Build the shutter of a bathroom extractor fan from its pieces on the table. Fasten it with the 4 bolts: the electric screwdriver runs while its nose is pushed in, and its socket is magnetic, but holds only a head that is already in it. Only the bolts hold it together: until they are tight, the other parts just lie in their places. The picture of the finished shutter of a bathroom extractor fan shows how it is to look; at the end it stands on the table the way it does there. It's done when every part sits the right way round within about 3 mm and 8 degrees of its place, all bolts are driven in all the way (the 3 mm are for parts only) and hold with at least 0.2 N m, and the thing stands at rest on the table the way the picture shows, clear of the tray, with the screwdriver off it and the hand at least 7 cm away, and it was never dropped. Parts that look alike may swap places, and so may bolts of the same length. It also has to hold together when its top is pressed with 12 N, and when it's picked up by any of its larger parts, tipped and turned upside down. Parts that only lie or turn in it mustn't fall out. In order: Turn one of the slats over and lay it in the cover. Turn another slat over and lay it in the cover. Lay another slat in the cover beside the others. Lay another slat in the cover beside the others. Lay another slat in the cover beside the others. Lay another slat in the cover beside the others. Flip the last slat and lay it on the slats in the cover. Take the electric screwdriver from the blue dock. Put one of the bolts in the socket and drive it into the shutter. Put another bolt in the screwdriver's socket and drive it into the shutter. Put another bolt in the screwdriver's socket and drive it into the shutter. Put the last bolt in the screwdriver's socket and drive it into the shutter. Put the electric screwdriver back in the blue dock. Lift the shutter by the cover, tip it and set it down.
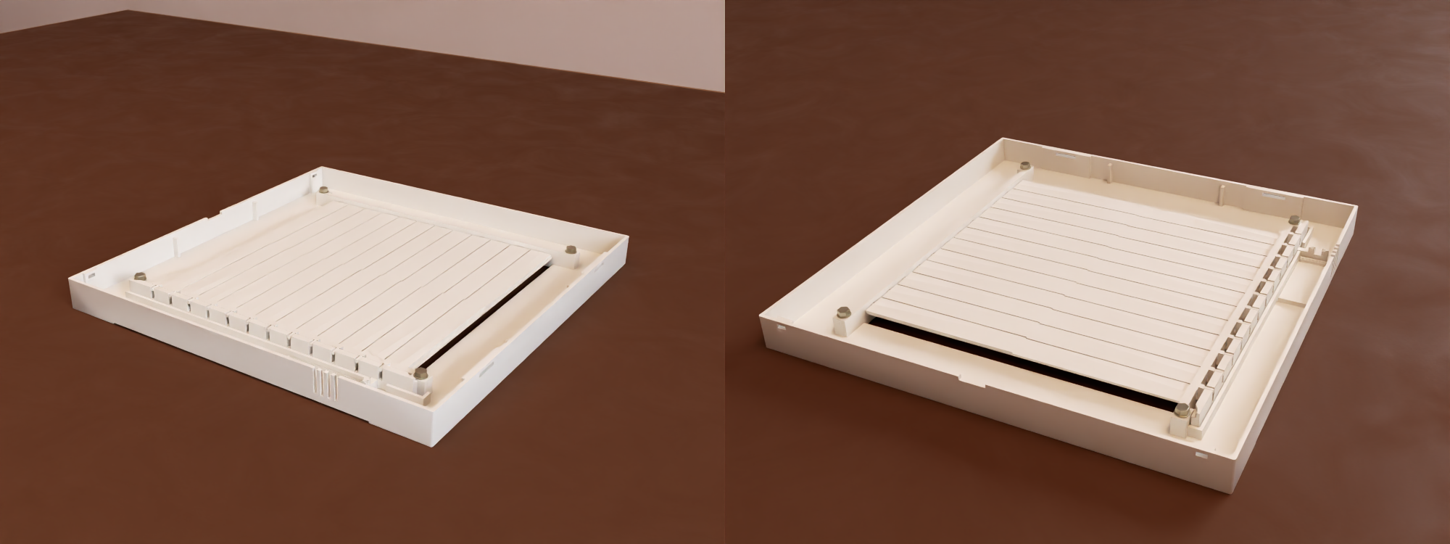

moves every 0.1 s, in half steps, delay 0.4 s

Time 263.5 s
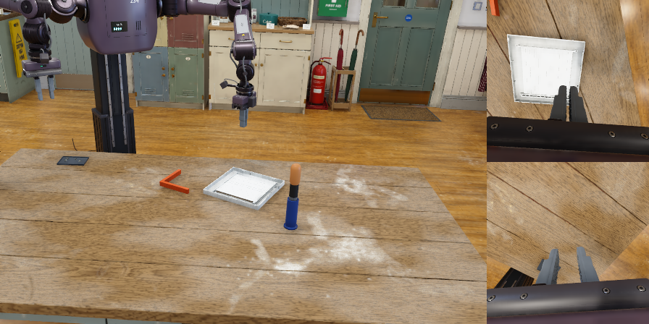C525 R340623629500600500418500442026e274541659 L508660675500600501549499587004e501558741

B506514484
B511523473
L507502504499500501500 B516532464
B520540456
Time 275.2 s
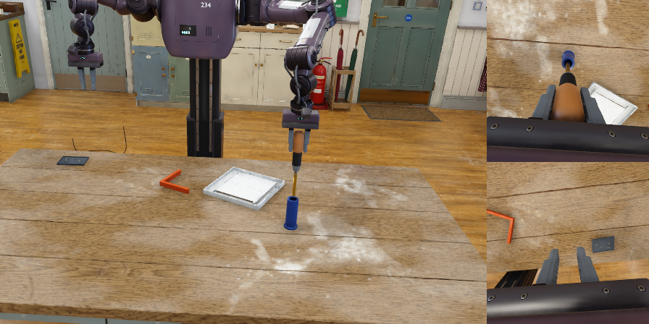C525 R366623662500600500400500507026e333540726 L550645588501600500400501507035e569549654

hold
hold
hold
hold
hold
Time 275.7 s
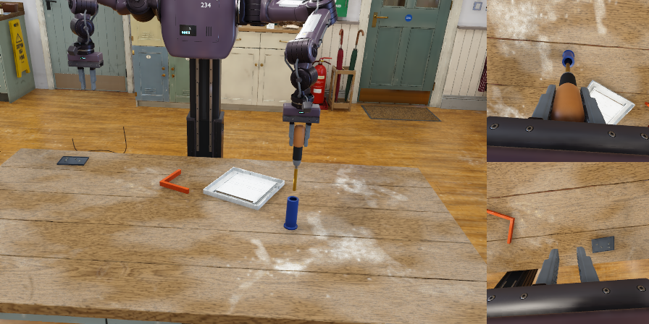C525 R366623662500600500400500507026e333540726 L550642588501600500400501507035e570547655

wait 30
B499499500
B492496500
B480489500
B467482500
B458477500
B452474500
B450473500
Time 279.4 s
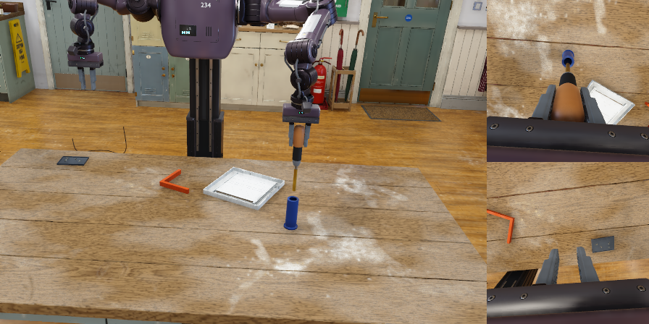C525 R365623662499600501400499507026e333540728 L549642589500600501400500507035e569547657

B453474500
B460478500
B469483500
B480490500
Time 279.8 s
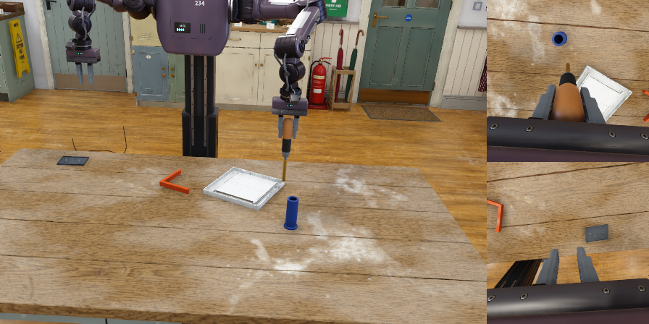C525 R357623682499600500400499507026e325538747 L541641608500600500400500507035e562547675

hold
hold
hold
hold
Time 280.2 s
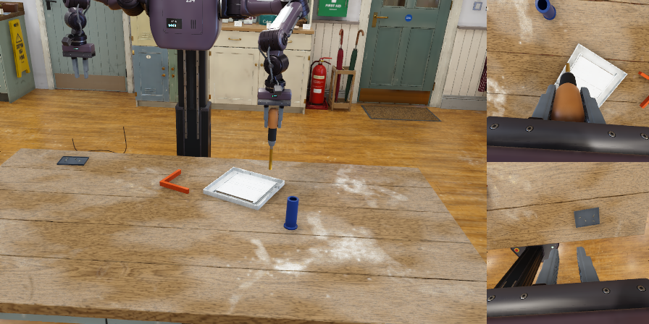C525 R347623701500600500400500507026e316541764 L531641627501600500400501507035e551547693

hold
hold
hold
hold
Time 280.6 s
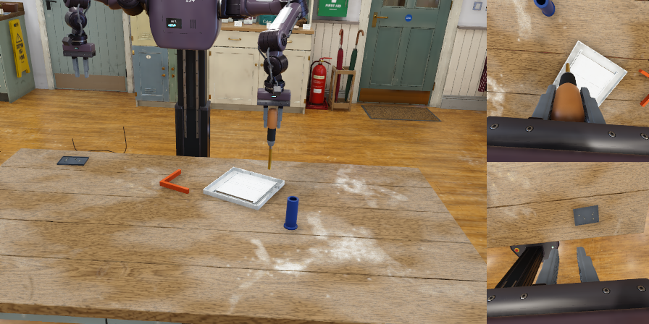C525 R348623701500600501400500507026e315541766 L532642628501600501400500507035e551547695

hold
hold
hold
hold
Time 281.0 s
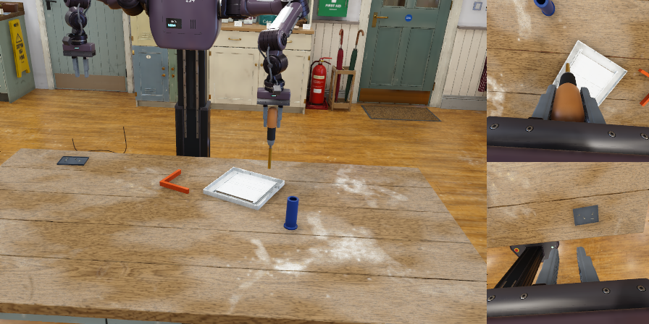C525 R347623703500600500400500507026e315540767 L531641629501600500400501507035e552547696

hold
hold
hold
hold
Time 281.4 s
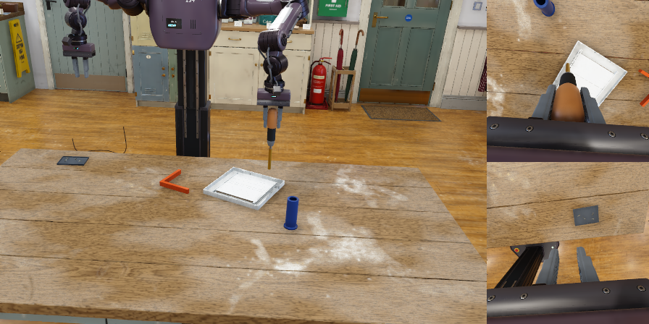C525 R347623702500600500400500507026e315540767 L531642628501600500400501507035e551547695

hold
L500496503
hold
R499502504
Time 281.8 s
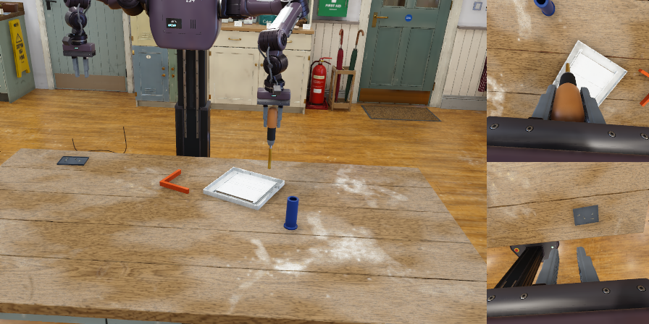C525 R347623702500600500400500507026e315540767 L532642629501600500400501507035e551547696

R500508503500500497500
R501516499499500496500e496516496
R500520497497500494500
R499526496499502493500e496520496
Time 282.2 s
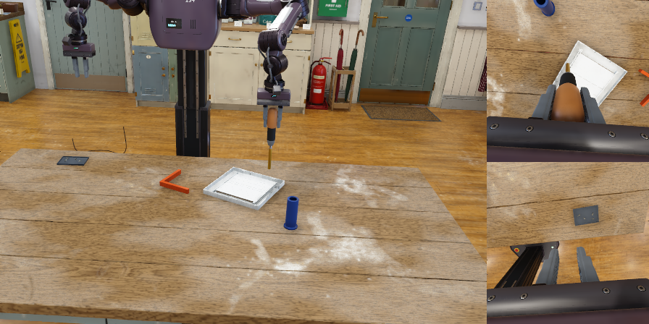C525 R347623702500600500400500507026e315540767 L531642628501600500400501507035e551547696

R499534496499502490500e494528494
R500538494497500491500
R497544494497502491500e496524493
R497552497497502491500
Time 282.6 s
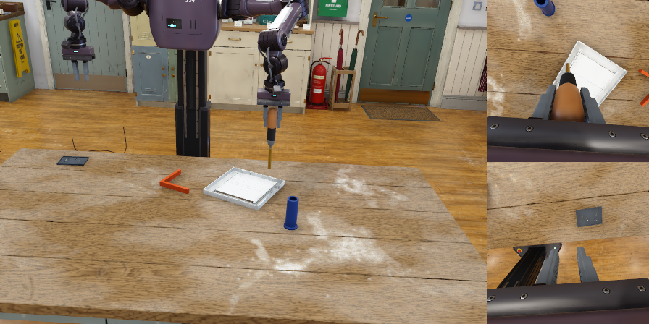C525 R347627701503600500400503507026e315541767 L532642628501600500400501507035e551547696

R496554496496502493500e496528493
R494558500499502493500
R492562500497500494500e497528489
R489568508
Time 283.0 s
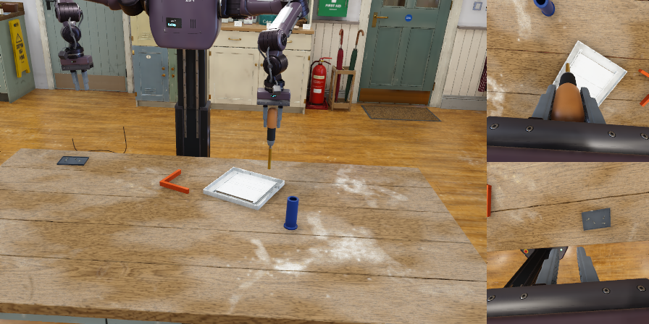C525 R347637699511599499401511508026e314545766 L531642628501600500400501507035e551547695

R487566510
R483568514
R480570520499500501500
R477566522499498504500
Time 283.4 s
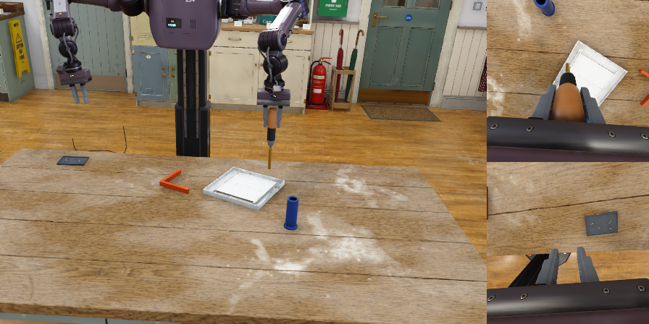C525 R346651699515599497402515509026e314550765 L532642629501600500400501507035e551547695

R474562525500496506500
R473560527500496508500
R471554528500496508500
R470548529501496510500
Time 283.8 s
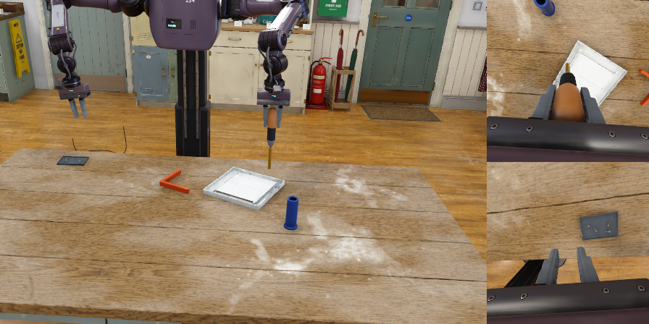C525 R342667702515599497401515508026e313554763 L531642628501600500400501507035e551547696

R469542528501496510500
R470536527501496507500e500508486
R473530524501496507500 Le494500494
R474524520500496508500e499506487
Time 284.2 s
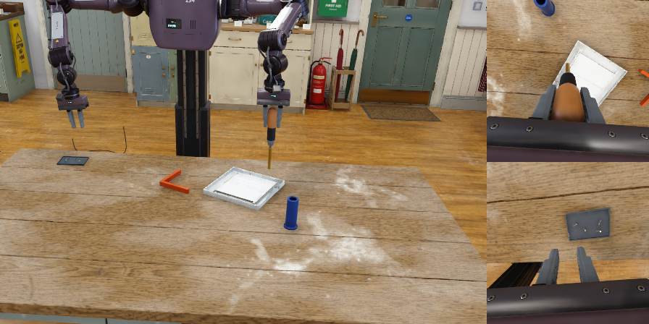C525 R335680707509600498401509505026e313558761 L531642628501600500400501507035e551547696

R483518520501496507500 Le497506497
R486508508e499500490
R493508513
R496498501499500501500
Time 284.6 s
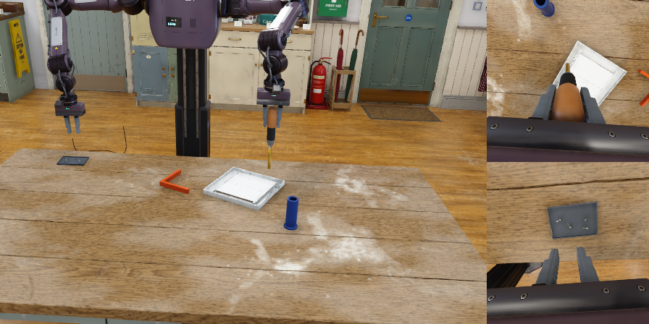C525 R329688713503600500400503502026e313560759 L531642629501600500400501507035e551547695

hold
R500498503
hold
hold
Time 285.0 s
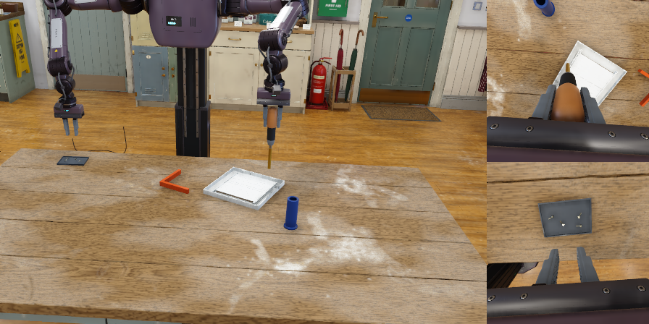C525 R326690714500600500400500500026e313560758 L531642628501600500400501507035e551546695

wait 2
R500506503500500500484 L490496507
R500522503 L463498514
R501530504500500503500 L435498522
R501518501 L414498526
L404500527
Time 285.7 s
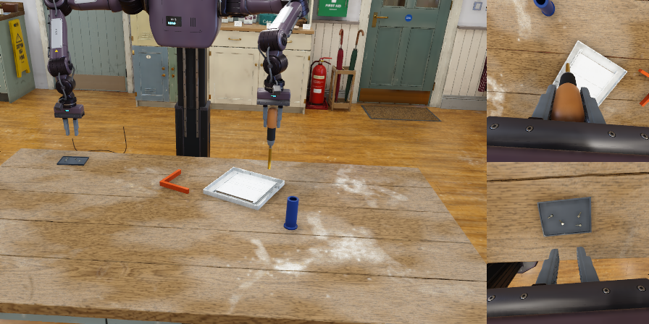C525 R326690715500600500400500500026e313560758 L531642629501600500400501507035e551547695

R500500503 L399500529
L401500530
L402500529e459500470
L402500529
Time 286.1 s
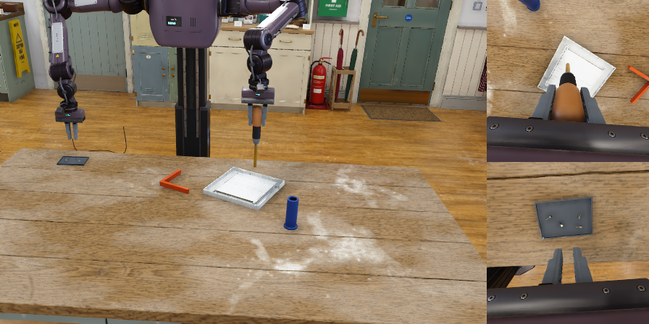C525 R326695715499600501400499500009e314563755 L516642633501600500400501507035e550547694

L402500529
L402502529e439492467
L402502529e432486468
L404500527
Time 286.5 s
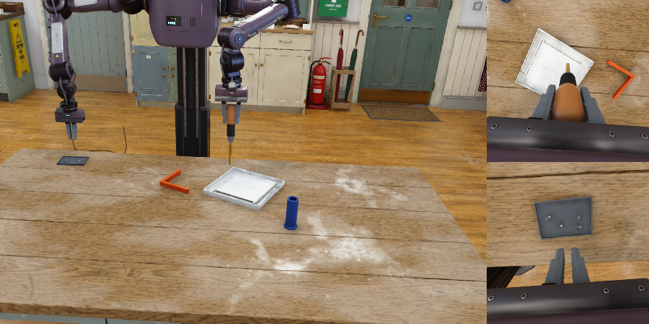C525 R326695715499600501400499500009e314563755 L493643639501600500400501507035e543548688

L405500529
L404498527500500503500
L402502529e420508481
L402500529e410490485
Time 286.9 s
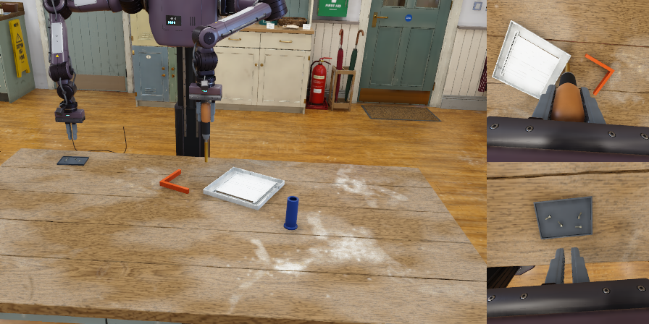C525 R326695715499600501400499500009e314563755 L471644644501600500400501507035e530546681

L404500527
L404500527e408504498
L405498529
L408496529
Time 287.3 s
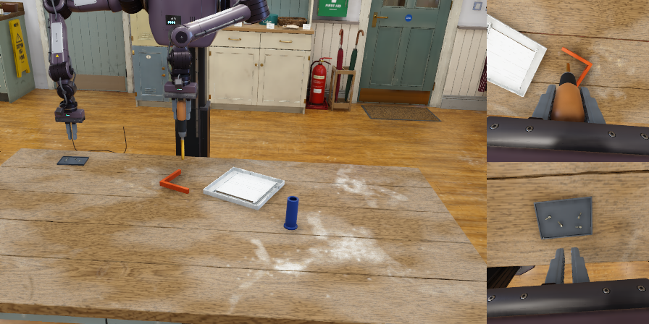C525 R326695715499600501400499500009e314562755 L448645650500600501400500507035e514549677

L406498527499500501500
L416504526
L439514521
L465518512
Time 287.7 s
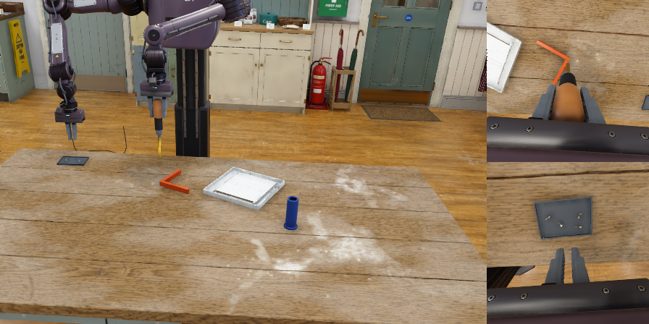C525 R325695715499600500400499500009e314563756 L426645656500600500400500507035e495548676

L489508506
hold
L504496501
hold
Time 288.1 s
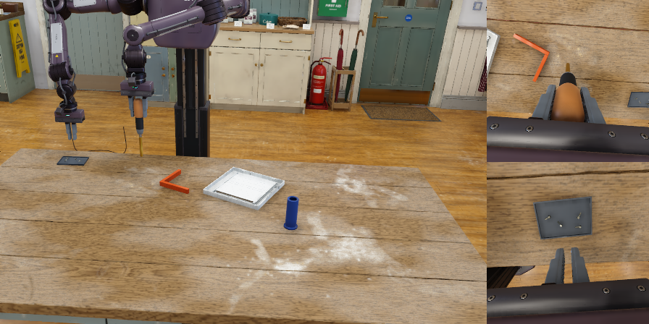C525 R325695715499600500400499500009e314563756 L409648660500600500400500507035e477552679

hold
hold
hold
hold
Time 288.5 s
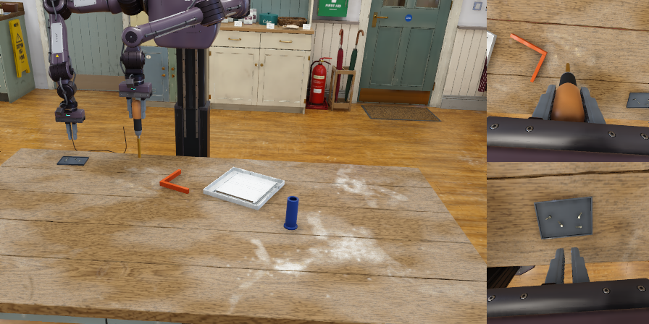C525 R326695715499600500400499500009e314563756 L408649660500600500400500507035e476553679

hold
hold
hold
hold
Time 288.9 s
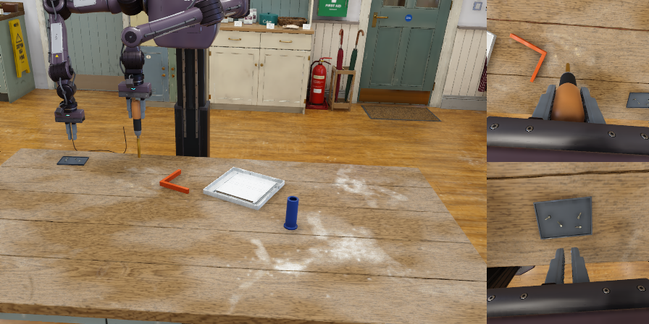C525 R326695715499600500400499500009e314563756 L408649660500600500400500507035e475553680

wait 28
R509502497501516496500
R516506490504538490500
R520510486506554489500
R523514483507562487500
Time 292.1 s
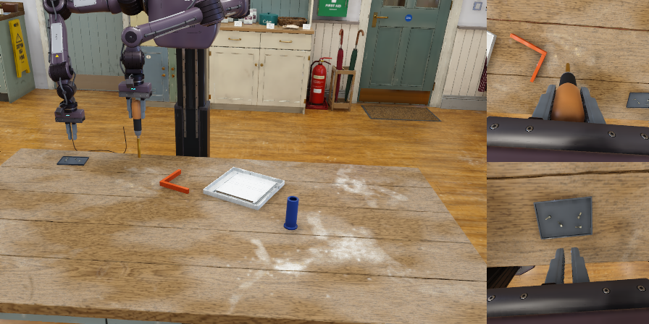C525 R326695715499600500400499500009e314563756 L408649660500600500400500507035e475553680

R524514485510564487500
R523514483513564487500
R524514485516564487500
R523514483516564490500
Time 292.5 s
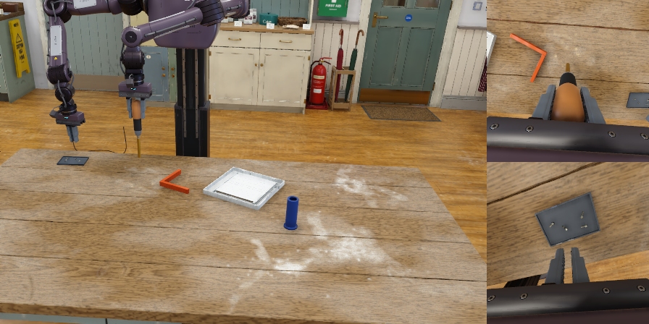C525 R329697712507600503405505532009e314566753 L408649660500600500400500507035e475553680

R521518485517560492500e516530468
R521526485518556490500
R517534492514540494500
R509540497507520499500
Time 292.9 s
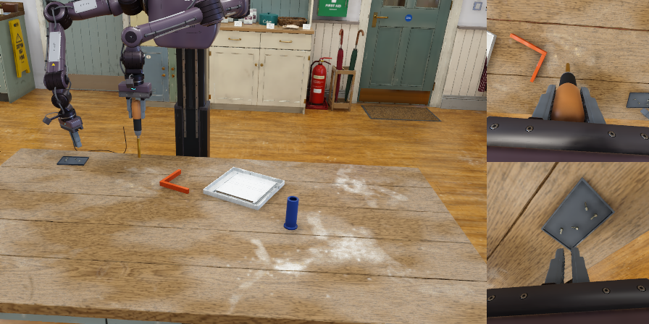C525 R334701708519598507433507574009e316571749 L408649660500600500400500507035e475553680

R504528499
hold
hold
hold
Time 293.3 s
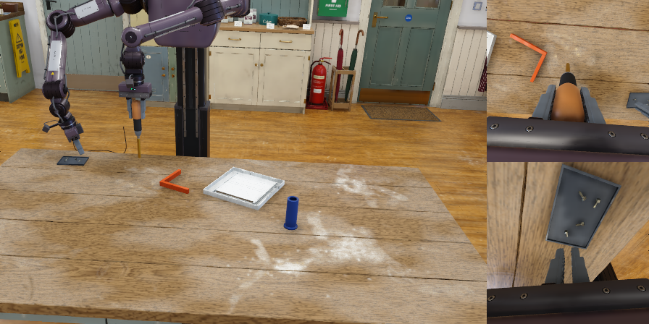C525 R337708705527596510464500593009e320579743 L408649660500600500400500507035e475552680

hold
hold
hold
R501498501
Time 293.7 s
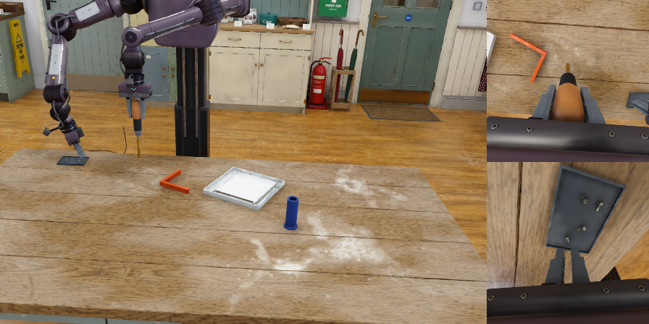C525 R337711705527596510465500594009e321582741 L408649660500600500400500507035e475552680

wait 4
R501502501
R500514503
R501522504
R503520503
R503512503
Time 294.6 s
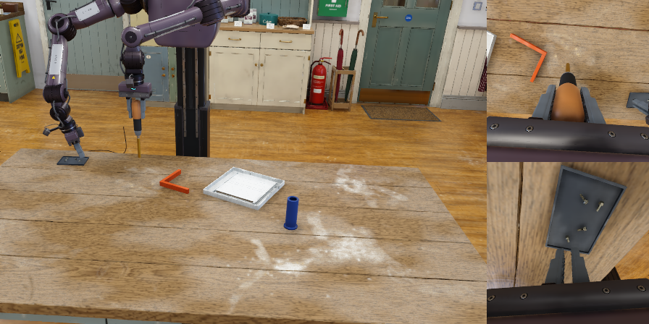C525 R337711705527596510465500594009e321582741 L408649660500600500400500507035e475552680

R501504504
hold
R501498501500500500497
hold
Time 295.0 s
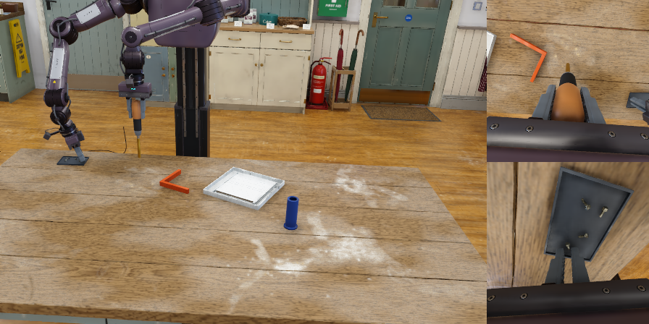C525 R337715705527596510465500594009e323585740 L408649660500600500400500507035e475552680

hold
R503498503500500500504
hold
R499498501497500508500
R496498499494500520500
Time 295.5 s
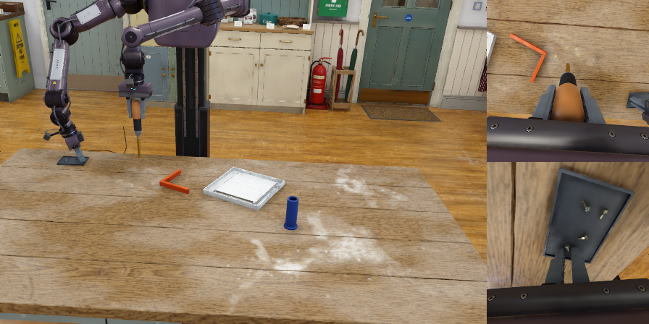C525 R337716705527596510465500594009e323585739 L408649660500600500400500507035e475552680

R494500500491500525500
R497500500490502527500
R500500500490500524500
R500498500490500521500
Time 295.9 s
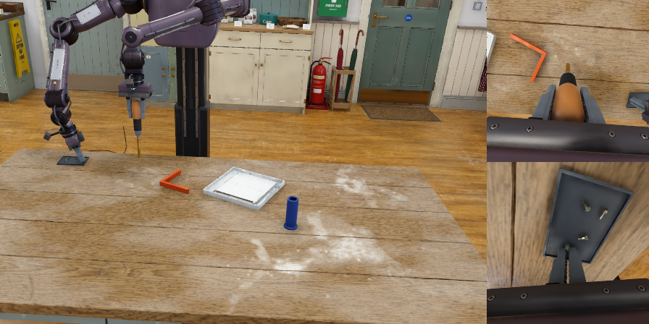C525 R337716705525596510465500594003e323585740 L408649660500600500400500507035e475552680

R500498503494500514500
R499500501
hold
R501502501
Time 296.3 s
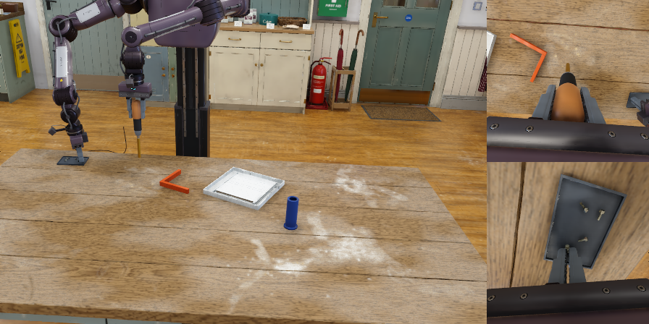C525 R336716705506600503465500594003e322583742 L408649660500600500400500507035e475552680

R501502501499500501495
hold
hold
hold
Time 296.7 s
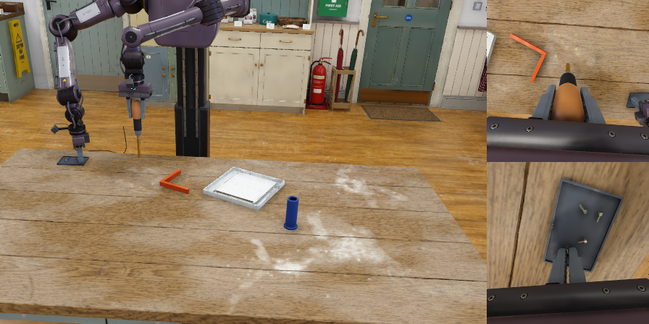C525 R335717705500600500465500594003e321583743 L408649660500600500400500507035e475552680

hold
hold
hold
hold
